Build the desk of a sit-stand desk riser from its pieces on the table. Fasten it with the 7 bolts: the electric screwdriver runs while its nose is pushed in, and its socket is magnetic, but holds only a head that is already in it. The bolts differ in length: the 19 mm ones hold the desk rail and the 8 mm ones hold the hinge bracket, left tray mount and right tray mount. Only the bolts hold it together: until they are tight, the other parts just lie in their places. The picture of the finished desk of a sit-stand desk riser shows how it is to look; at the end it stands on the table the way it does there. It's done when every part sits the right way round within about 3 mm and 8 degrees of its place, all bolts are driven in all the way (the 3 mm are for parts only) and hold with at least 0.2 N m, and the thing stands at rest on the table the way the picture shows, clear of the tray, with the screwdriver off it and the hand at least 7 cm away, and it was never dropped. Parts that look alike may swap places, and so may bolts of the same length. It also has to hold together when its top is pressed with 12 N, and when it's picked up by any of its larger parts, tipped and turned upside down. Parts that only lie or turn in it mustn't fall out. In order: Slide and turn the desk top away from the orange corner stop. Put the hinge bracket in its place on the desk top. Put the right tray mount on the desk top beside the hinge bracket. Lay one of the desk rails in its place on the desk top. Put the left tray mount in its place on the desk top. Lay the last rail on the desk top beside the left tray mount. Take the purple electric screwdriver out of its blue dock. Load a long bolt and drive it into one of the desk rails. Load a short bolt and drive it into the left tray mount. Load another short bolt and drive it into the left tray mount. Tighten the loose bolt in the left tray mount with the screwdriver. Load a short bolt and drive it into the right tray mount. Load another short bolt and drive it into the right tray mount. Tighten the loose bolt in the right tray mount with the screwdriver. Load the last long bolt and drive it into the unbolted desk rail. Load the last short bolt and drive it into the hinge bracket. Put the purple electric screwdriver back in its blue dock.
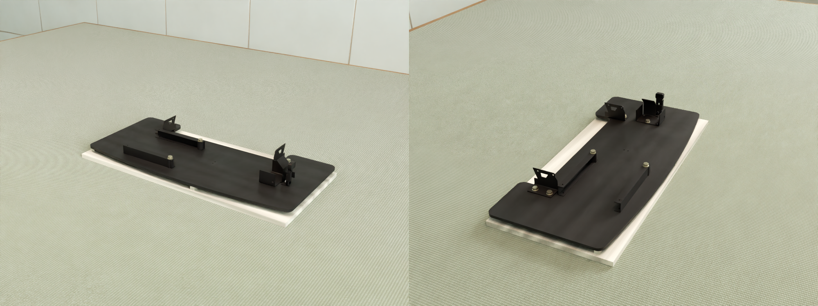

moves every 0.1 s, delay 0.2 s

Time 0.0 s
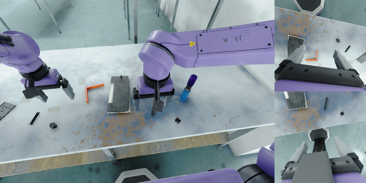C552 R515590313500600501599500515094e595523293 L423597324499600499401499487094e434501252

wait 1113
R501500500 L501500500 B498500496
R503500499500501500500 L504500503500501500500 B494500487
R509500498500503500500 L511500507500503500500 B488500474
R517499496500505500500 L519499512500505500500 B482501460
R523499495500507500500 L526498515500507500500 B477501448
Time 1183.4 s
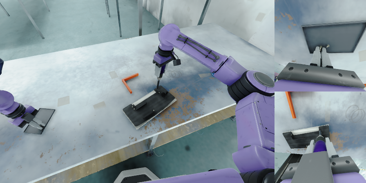C552 R534612378498600502578500562037e591571316 L375654318524597492535500594004e374553255

hold
hold
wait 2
L500500499500500500509
hold
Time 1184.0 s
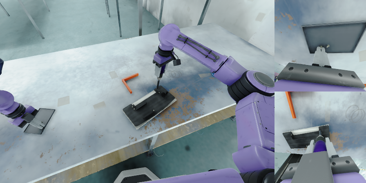C552 R534612378498600502578500562037e591571316 L375654318524597491535500594001e374553255

hold
L500500500500500500509
hold
hold
hold
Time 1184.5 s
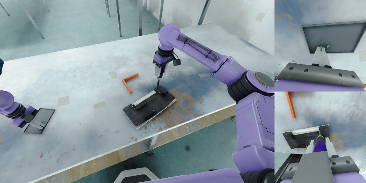C552 R534612378498600502578500562037e591571316 L375654318524597491535500594002e374553255

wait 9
L500499499501500500508
L500494499
L501487499
L501482500500500500500
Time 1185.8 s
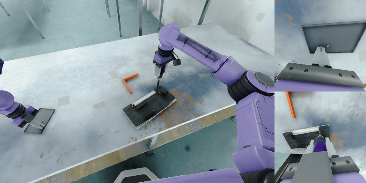C552 R534612378498600502578500562037e591571316 L375654318524597492535500594002e374553255

L500482499
L500486500
hold
L500496500
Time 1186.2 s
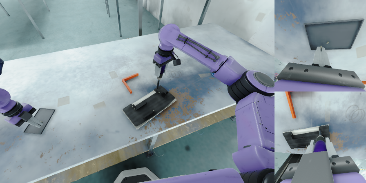C552 R534612378498600502578500562037e591571316 L375649318523597492535499594002e374551253

hold
hold
hold
hold
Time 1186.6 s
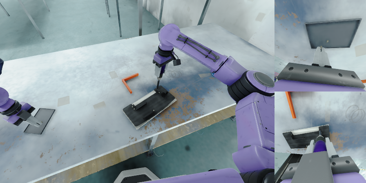C552 R534612378498600502578500562037e591571316 L375647318524597492535499594002e374550252

hold
hold
hold
hold
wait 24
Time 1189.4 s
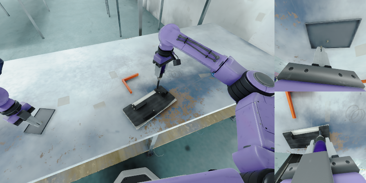C552 R534612378498600502578500562037e591571316 L375647318524597492535499594002e374550252

hold
hold
hold
hold
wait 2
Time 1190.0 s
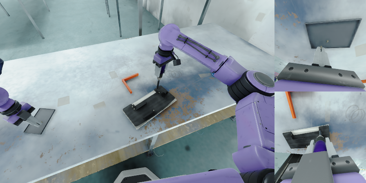C552 R534612378498600502578500562037e591571316 L375647318524597492535499594002e374550252

hold
hold
hold
hold
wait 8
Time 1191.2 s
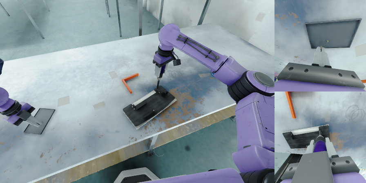C552 R534612378498600502578500562037e591571316 L375647318524597492535499594002e374550252

hold
hold
hold
hold
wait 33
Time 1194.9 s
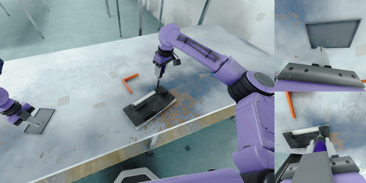C552 R534612378498600502578500562037e591571316 L375647318524597492535499594002e374550252

hold
hold
hold
hold
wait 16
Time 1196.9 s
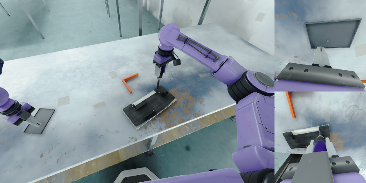C552 R534612378498600502578500562037e591571316 L375647318524597492535499594002e374550252

hold
hold
hold
hold
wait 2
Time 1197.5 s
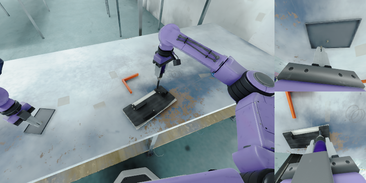C552 R534612378498600502578500562037e591571316 L375647318524597492535499594002e374550252

hold
hold
hold
hold
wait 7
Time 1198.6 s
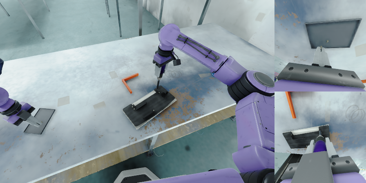C552 R534612378498600502578500562037e591571316 L375647318524597492535499594002e374550252

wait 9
R501500499
R501502499
R502505498
R502506498
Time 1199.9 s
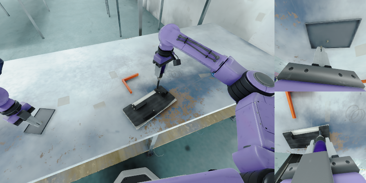C552 R534612378498600502578500562037e591571316 L375647318524597492535499594002e374550252

R502507498
R501506499
R501507499
R500506500
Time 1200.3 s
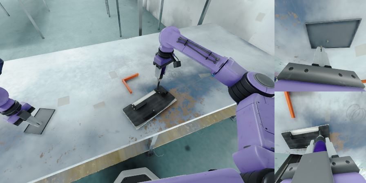C552 R534614377498600502578500562037e592571315 L375647318524597492535499594002e374550252

R500505500
R499503500
R500504499
R500505499
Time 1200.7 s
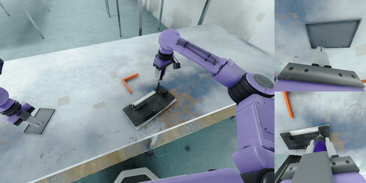C552 R534617377498600502578500562037e592572315 L375647318524597492535499594002e374550252

R501505499
R500499500
hold
hold
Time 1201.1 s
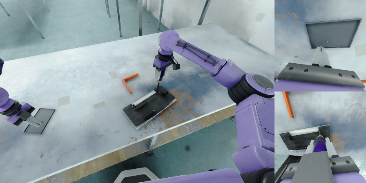C552 R534618377498600503578500562037e592573315 L375647318524597492535499594002e374550252

hold
hold
hold
hold
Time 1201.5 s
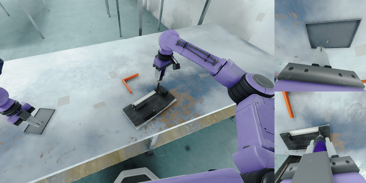C552 R534618377498600502578500562037e592573315 L375647318524597492535499594002e374550252

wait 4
R500500499
R500502499
R500504500
R500506500
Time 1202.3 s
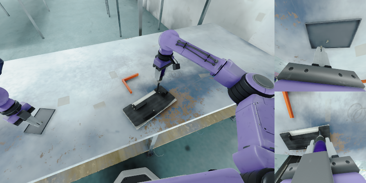C552 R534618377498600502578500562037e592573315 L375647318524597492535499594002e374550252

hold
R500506500
hold
R500505500
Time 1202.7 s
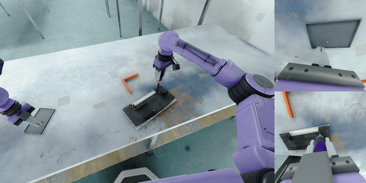C552 R534618377498600503578499562037e592573315 L375647318524597492535499594002e374550253

hold
hold
hold
hold
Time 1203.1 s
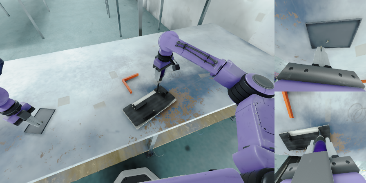C552 R534618378499600503578499562037e592573315 L375647318524597492535499594002e374550253

hold
hold
hold
R501504500
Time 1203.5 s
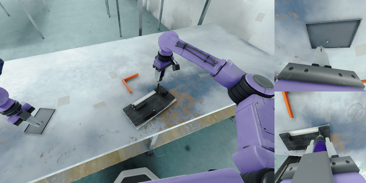C552 R534619377499600503578499562037e592573315 L375647318524597492535499594002e374550253

hold
R501505500
hold
hold
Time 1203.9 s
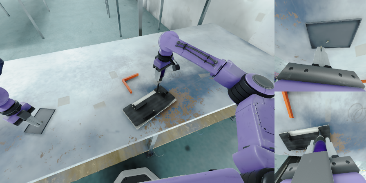C552 R534619377498600503578499562037e592573315 L375647318524597492535499594002e374550252

hold
hold
R500505500
hold
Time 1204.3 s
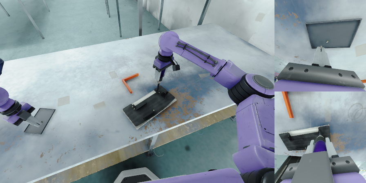C552 R534619377498600503578500562037e593573315 L375647318524597492535499594002e374550253

hold
hold
hold
hold
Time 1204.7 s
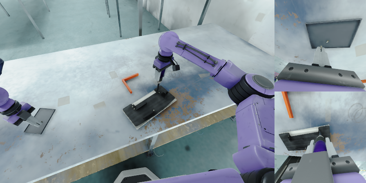C552 R534619377498600503578500562037e592573315 L375647318524597492535499594002e374550253

hold
R500505500
hold
hold
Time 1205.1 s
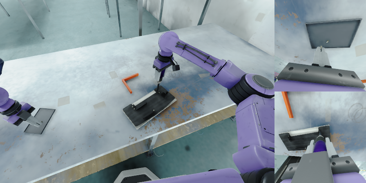C552 R534619377498600503578499562037e592573315 L375647318524597492535499594002e374550252

R501505500
hold
hold
hold
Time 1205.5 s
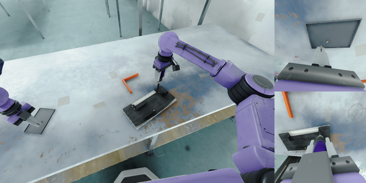C552 R534619377498600503578499563037e592573315 L375647318524597492535499594002e374550252

R501505501
hold
hold
R500505500
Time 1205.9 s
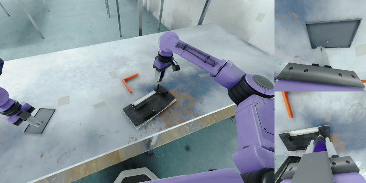C552 R534619377498600503578500562037e593573315 L375647318524597492535499594002e374550253

hold
hold
hold
hold
hold
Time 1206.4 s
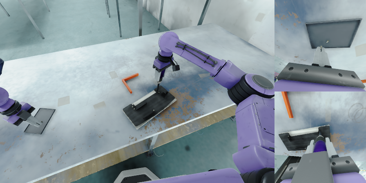C552 R534619378498600503578500562037e592573315 L375647318524597492535499594002e374550253

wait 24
R501503500
R502499499501500501500
R504498496503500502500
R506499493505500504500
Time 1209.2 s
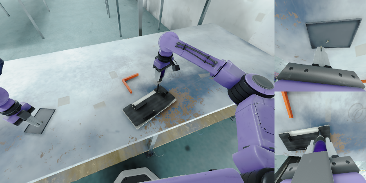C552 R534619378498600503578500562037e592573315 L375647318524597492535499594002e374550253

R508500490507500506500
R509501489508500507500
R509501488509500507500e530510480
R509502488509500507500
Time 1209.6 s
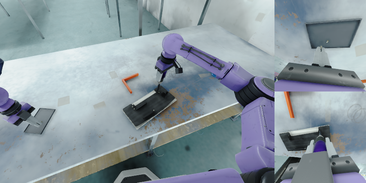C552 R536619375493599509578499562037e598574313 L375647318524597492535499594002e374550252

R509502488509500506500
R510503488509500507500
R510503488509500507500
R510503488509500507500
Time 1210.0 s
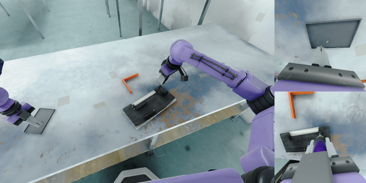C552 R539619371485597521578499563037e608577306 L375647318524597492535499594002e374550252

R509503488509500507500
R509504488509500507500
R508504488509500507500
R508504488509500507500
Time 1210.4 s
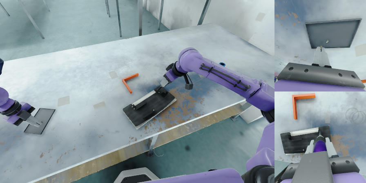C552 R542620368476592532578499563037e616578297 L375647318524597492535499594002e374550252

R507503490507500506500
R505501493505500504500
R503498496503500502500
R501495498
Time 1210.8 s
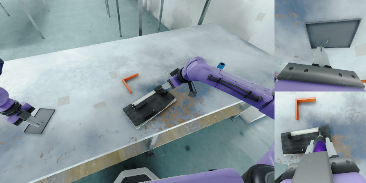C552 R544622364469586540578499562037e623578289 L375647318524597492535499594002e374550252

R500490501499500499500
R498485504496500497500
R493485510490500493500
R488487516482501487500e463499548
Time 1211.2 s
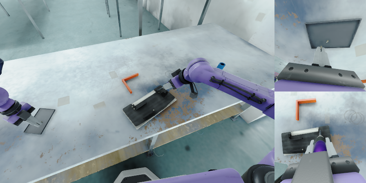C552 R544620364469586541578499562037e624578286 L375647318524597492535499594002e374550252

R483489521477500482500
R480490524474500480500
R481490522476499481500
R484491517481500484500
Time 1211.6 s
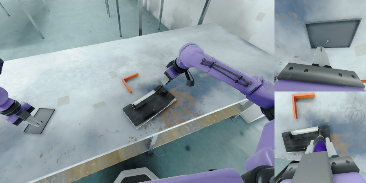C552 R541616369481595524578500562037e615577298 L375646318523597492535499594002e374550252

R490492511488500489500
hold
R498497502497500497500
hold
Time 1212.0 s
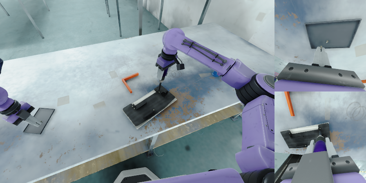C552 R536614375497600504578500562037e597571313 L375646318524597492535499594002e374550252

hold
hold
hold
hold
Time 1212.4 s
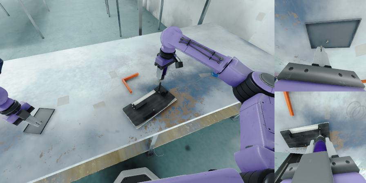C552 R536614375499600502578500562037e594570314 L375646318524597492535499594002e374550252

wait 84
R501499499
R503500497
R504501496
R504503497
R503504498
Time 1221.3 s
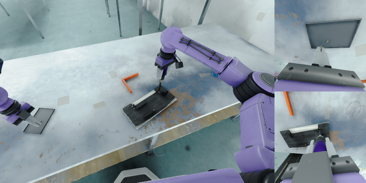C552 R536614375499600502578500562037e595570314 L375646318524597492535499594002e374550252

R501505500
R500505500
R499504500
R500504499e500506500
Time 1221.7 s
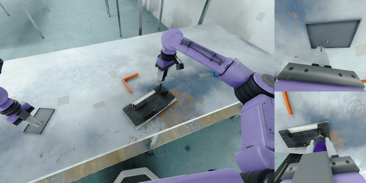C552 R537615374499600502578500562037e596571313 L375646318524597492535499594002e374550252

R500504499 Le500498501
R501506499
R500507500
R500509500
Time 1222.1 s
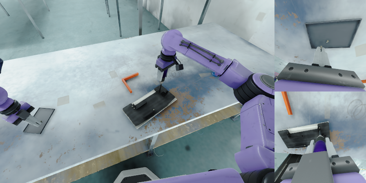C552 R537616374499600502578500562037e596571314 L375646318524597492535499594002e374550252

hold
hold
R500506500
hold
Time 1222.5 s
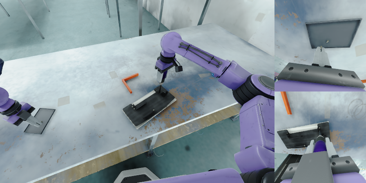C552 R537618375499600502578500562037e596573314 L375647318524597492535499594002e374550253

hold
hold
hold
R500505500
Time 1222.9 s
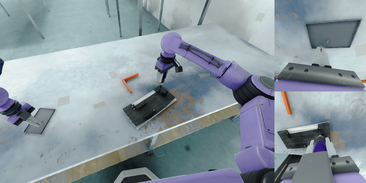C552 R537619374499600502578500562037e596573314 L375647318524597492535499594002e374550252

hold
hold
hold
hold
